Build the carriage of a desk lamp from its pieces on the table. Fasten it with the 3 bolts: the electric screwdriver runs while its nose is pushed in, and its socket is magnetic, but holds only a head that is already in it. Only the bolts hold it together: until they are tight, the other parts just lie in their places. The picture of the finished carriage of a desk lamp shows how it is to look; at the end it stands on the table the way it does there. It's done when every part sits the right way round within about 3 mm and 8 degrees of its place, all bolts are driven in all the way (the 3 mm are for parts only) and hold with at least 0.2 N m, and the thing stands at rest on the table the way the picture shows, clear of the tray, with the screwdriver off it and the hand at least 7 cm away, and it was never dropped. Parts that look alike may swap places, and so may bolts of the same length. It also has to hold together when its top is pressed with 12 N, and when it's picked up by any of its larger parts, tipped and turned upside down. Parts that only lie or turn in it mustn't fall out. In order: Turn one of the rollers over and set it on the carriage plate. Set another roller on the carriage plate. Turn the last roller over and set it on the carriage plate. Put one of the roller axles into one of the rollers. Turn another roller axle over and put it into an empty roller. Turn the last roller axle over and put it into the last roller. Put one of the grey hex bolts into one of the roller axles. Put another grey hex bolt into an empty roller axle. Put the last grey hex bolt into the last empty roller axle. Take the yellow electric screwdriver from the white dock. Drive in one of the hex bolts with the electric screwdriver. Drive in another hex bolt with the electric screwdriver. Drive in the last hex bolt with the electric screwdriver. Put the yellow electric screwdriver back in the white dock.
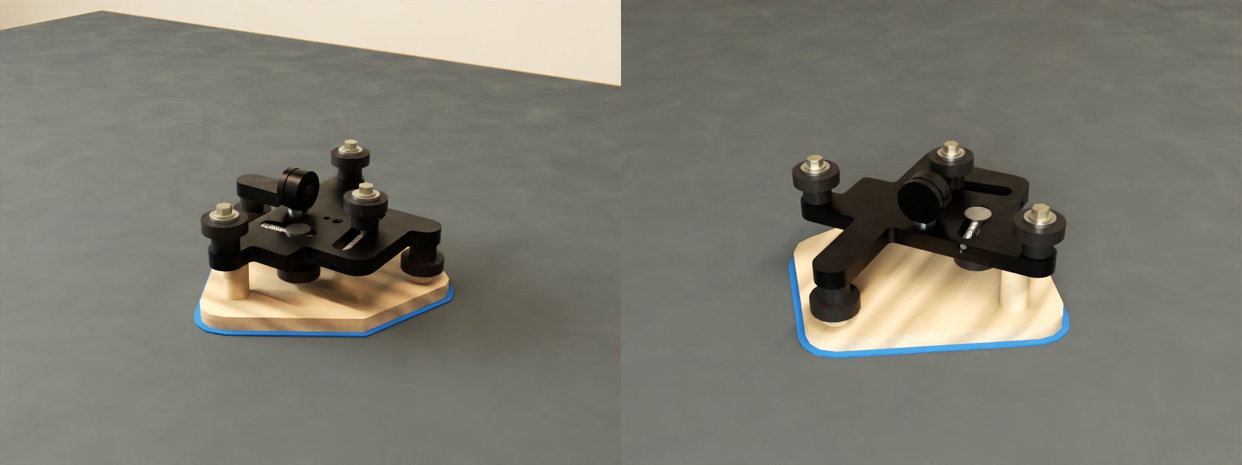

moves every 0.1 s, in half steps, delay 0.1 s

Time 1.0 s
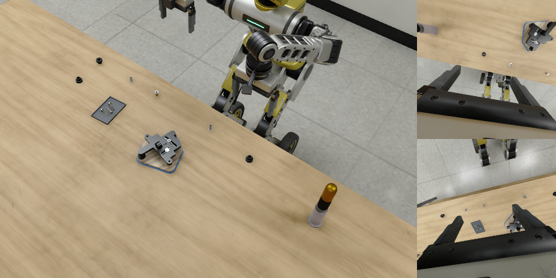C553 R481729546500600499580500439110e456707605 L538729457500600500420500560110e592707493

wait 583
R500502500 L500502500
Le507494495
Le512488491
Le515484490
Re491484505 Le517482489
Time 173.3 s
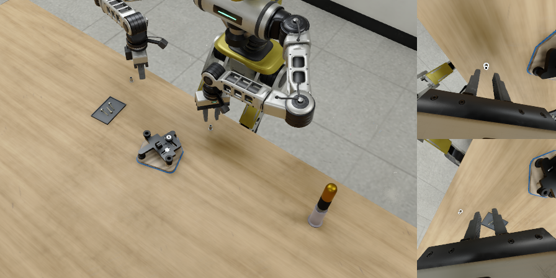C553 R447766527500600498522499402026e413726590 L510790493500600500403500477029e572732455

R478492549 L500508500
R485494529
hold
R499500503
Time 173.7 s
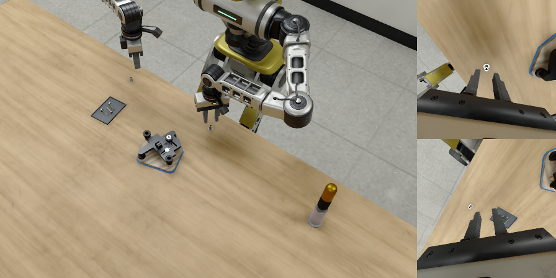C553 R444765534500600499522499402026e413725598 L510791493500600500403500477029e572732455

hold
hold
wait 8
L500502500500500500492
L500506500
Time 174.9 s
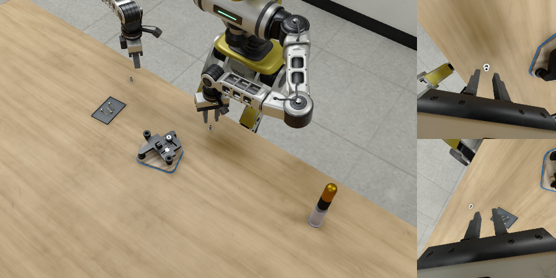C553 R444765534500600499522499402026e413725598 L510791493500600500403500477027e572732455

L500512500
L500520500
L500526500
L500528500
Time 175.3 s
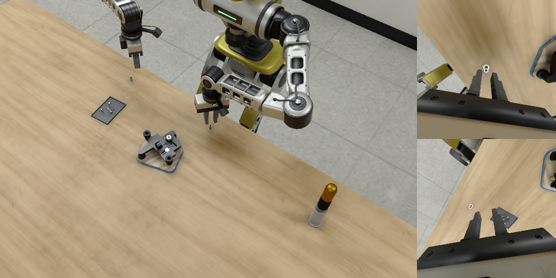C553 R444765534500600499522499402026e413725598 L510795493500600500403500477021e572734455

L500528500
L500524500
L502520499
L500514500
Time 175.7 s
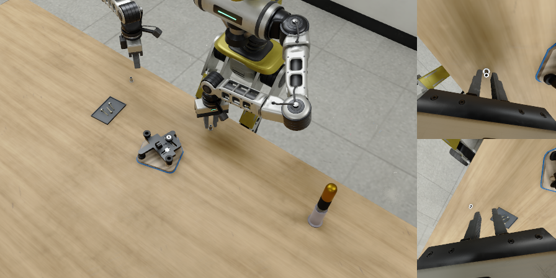C553 R444765534500600499522499402026e413725598 L510800493500600500403500477021e572737456

L500510500
hold
hold
L500498500500500500480
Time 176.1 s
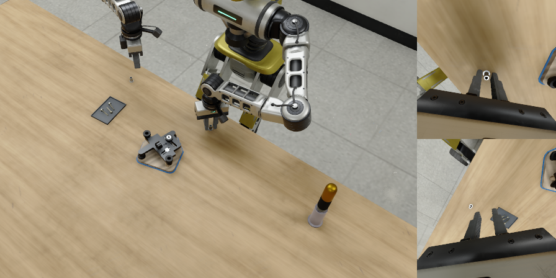C553 R444765534500600499522499402026e413725598 L510802493500600500403500477021e572737456

hold
L500500500
hold
hold
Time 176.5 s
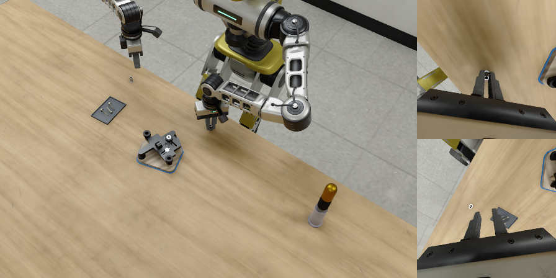C553 R444765534500600499522499402026e413725598 L510802493500600500403500477010e572737456

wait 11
R502500499497500499500 L500496500
R507500495493500494506 L500490500
R515500490488500485500 L500478500
R523500483483500478500 L498466501501500502500
R534500477478500470500 L493458503505500509500
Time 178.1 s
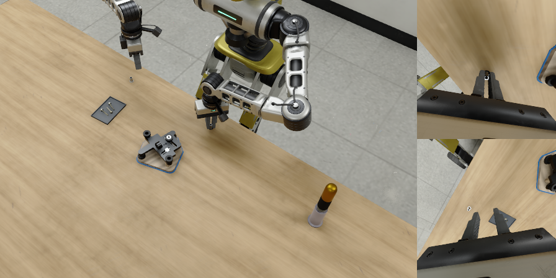C553 R447765532509599491522489403032e413727601 L510797493499600500403499477010e572735456

R541498472473500461500 L487454505513500517500
R546496468469500456500 L482454509520500525500
R547494467467500457500 L475458514528500534500
R546494468467500457500 L470462516533500541500
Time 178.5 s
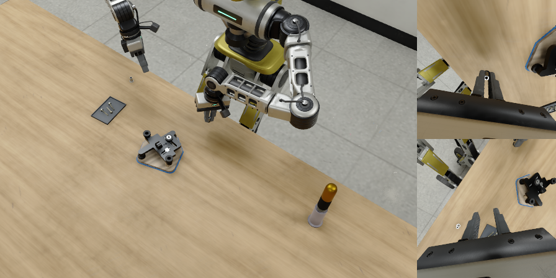C553 R456764526538588471515463408032e415730609 L506788495482597514404485476010e582734455

R546492468467500457500 L468462516534500545500
R544492469466500455500 L468460516534500545500
R544490470466500455500 L467460515534500545500
R543490471467500457500 L467458515535500547500
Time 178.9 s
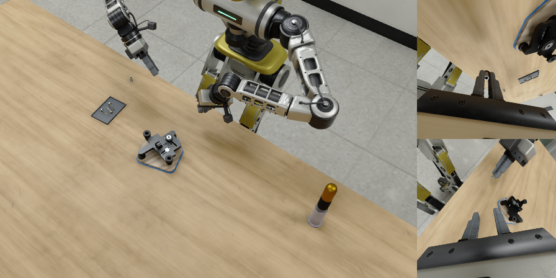C553 R466762519563561452499439421032e417735616 L499779498452580536413462470010e596737459

R540488470467500457500 L469456514535500547500
R541488472467500457500 L471456513535500547500
R541488472467502457500e513550495 L471456513536500544500
R535490474471502462500 L473454512536500544500
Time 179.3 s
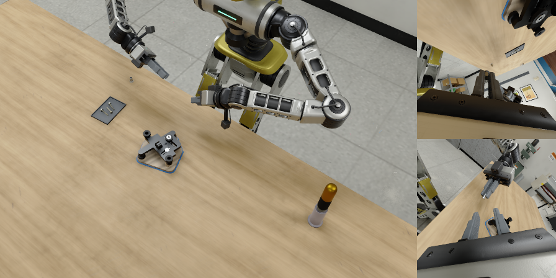C553 R475760513577526441477426437032e419744616 L493770501430548553429444457010e603743463

R528492479475500467500 L473452512534500545500
R520492486480500475500 L476456509531500542500
R512494491487500483500 L481464507527500537500
R504498494495500491500 L487472505521500528500
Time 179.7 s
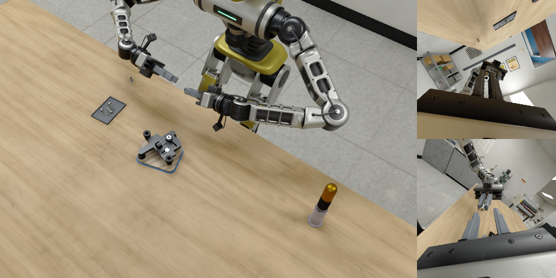C553 R479758509579502439462423448032e423754614 L488761503421512560447437443010e604756469

R501500497 L491482504513500518500
L494490502506500511500e496514508
hold
L501498502501500502500
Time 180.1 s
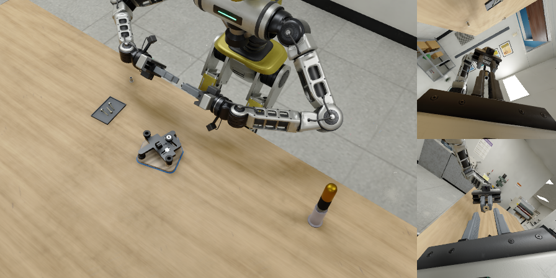C553 R479758509579500439461423449032e424755614 L487758503420501560454436439010e603760471

hold
hold
L500500500
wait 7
R502500499498500501495
R507500495
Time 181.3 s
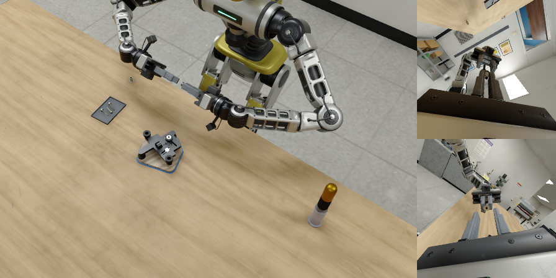C553 R479758509579500439461423449032e424755614 L487758503420500560454436439010e603760471

R514500491
R520500484
R525500480
R523500481
